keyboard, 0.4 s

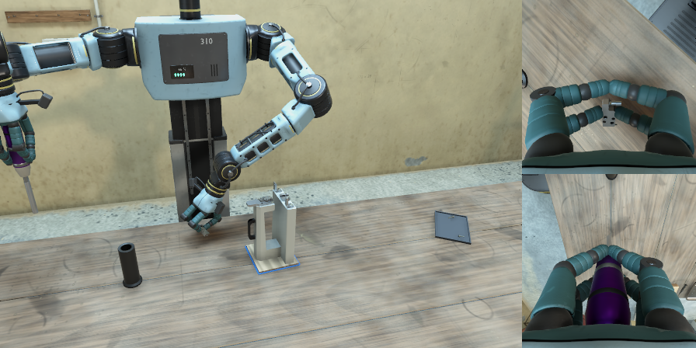R -500 348 746, 2 100 0, 22 -1 -98, 0, tips 20 -7 130, 19 5 131, -19 9 129, -19 -9 129. L -192 680 958, -44 89 -8, 54 34 77, 0, tips 19 6 107, 19 -6 107, -19 -14 108, -19 14 108. Base. Camera 709, 0 46 89, 100 0 0

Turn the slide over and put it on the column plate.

L> a8 r8 s5 i3 q10 j13
